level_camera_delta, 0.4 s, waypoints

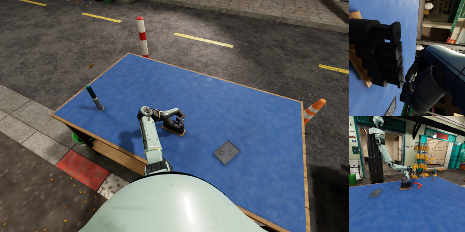R 53 785 531, 73 58 -37, 45 0 89, 0, tips 22 45 128, 25 68 130, 8 52 87, -13 48 77. Base. Camera 881, 0 79 61, 100 0 0

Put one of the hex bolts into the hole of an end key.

R500502500t500501499i500499500m500500500r500500500 B500500500
